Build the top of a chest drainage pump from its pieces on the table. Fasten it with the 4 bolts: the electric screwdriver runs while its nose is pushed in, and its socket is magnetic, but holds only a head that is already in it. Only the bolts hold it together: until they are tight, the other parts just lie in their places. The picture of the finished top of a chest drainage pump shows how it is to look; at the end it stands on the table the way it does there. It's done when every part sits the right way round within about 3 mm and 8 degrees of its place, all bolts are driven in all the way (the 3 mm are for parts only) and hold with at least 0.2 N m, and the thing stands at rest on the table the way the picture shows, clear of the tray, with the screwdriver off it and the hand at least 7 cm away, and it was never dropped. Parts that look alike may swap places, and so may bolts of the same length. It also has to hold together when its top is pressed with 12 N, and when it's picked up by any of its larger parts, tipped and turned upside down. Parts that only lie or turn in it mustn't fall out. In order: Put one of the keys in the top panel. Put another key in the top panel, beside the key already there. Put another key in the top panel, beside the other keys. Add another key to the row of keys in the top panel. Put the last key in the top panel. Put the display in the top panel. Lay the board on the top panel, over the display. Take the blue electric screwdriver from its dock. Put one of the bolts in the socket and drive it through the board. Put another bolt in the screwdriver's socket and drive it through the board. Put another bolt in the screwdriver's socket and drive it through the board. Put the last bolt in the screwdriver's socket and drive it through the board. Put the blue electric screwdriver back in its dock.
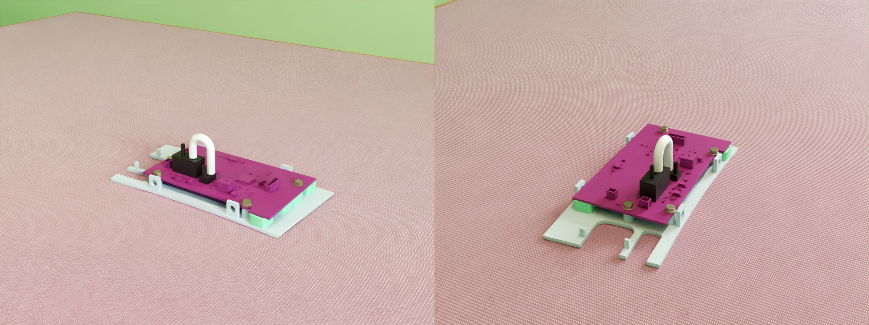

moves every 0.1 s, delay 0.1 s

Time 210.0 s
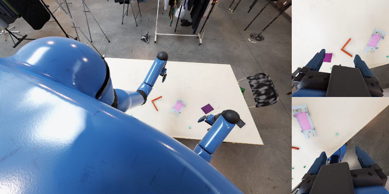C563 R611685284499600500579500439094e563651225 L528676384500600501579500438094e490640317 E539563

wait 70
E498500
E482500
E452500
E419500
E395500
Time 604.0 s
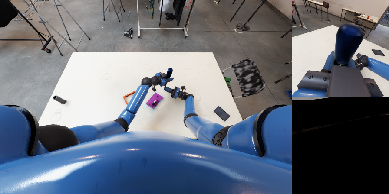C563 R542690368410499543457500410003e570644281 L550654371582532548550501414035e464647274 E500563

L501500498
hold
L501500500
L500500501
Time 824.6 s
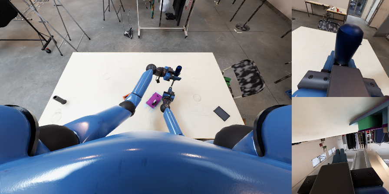C563 R557690367533524591406501534003e557652240 L565649367594533501501500400035e473633296 E500563

hold
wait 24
L499501500
L499505501
L500507501
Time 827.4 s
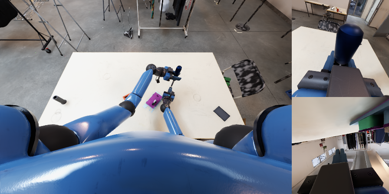C563 R557690367533524591406501534003e557652240 L565650368594533501501500400035e473633296 E500563

L501505501
R499499499 L501504500
L500503500
L498502499
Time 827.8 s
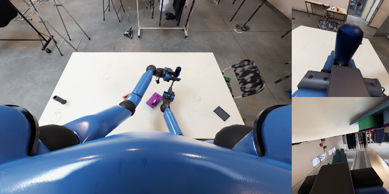C563 R557689367533524591406501534003e557652239 L565653368594533501501500400035e474633296 E500563

L497500499
R500499500 L497500498
L498500496
L500500496
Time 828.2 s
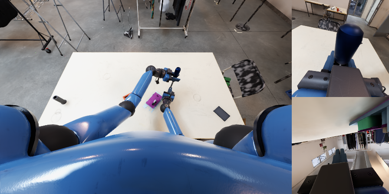C563 R557690367533525591406501534003e557652239 L564653368594533501501500400035e473634295 E500563

L503499498
L503499500
L502499501
L501500502
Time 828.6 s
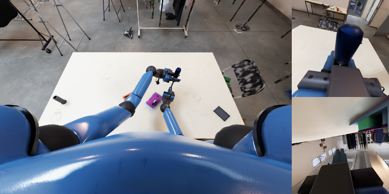C563 R557690367533524591406501534003e557652240 L565653367594534501501500400035e473633295 E500563

L499500502
R500498499501499500500 L498499501
L497499499
R500499499 L498500498
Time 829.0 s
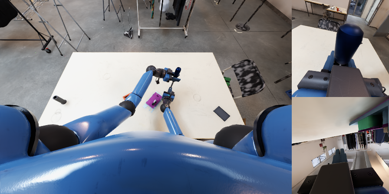C563 R557689367532524591406500533003e557652239 L565653368594533501501500400035e473633296 E500563

L499500498
L500500498
L501500498
L501500499
